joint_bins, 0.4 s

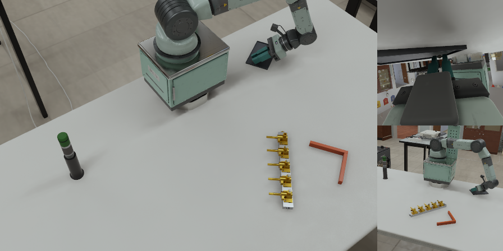R joints -76 77 0 79 16 79 8, 30 333 21, -44 -69 -57, 85 -53 0, 13. Camera 962 -648 1276, -50 35 -79, 57 82 0

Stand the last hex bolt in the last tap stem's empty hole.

128 127 128 129 128 128 128 1
